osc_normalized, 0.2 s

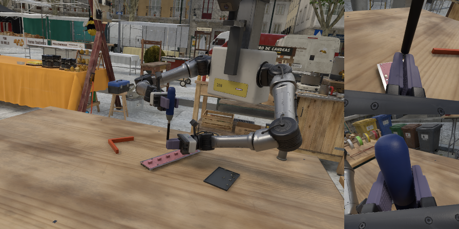R 566 36 273, 27 96 2, 96 -27 0, 31. L 555 35 93, 90 -44 0, -44 -90 0, 3. Base. Camera 1240 689 501, -69 -66 -28, -71 70 9

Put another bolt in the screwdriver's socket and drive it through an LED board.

[0.004, 0.007, 0.000, 0.000, 0.000, 0.000, 1.00, 0.000, 0.000, 0.000, 0.000, 0.000, 0.000, 0.88, 0.000, 0.000, 0.000]
